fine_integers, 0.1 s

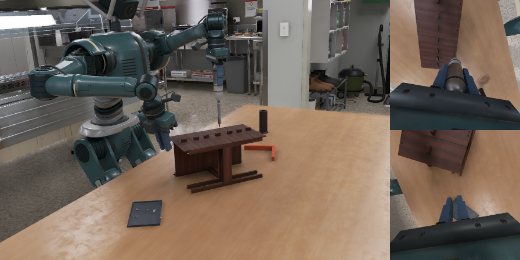R 458 -319 191, 0 31 -95, 99 -13 -4, 11. L 480 10 338, 1 0 -100, -72 70 0, 34. Base. Camera 1140 -1267 595, -49 82 -29, 86 50 -5
45823,-31866,19057,-21777,-18960,-3109,1132,47973,999,33779,-12233,28865,-41,3376,0,0,0

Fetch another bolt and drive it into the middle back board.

44455,-36413,16186,-22844,-19323,-1845,1132,47974,1004,33909,-12223,28865,-60,0,1,17,0
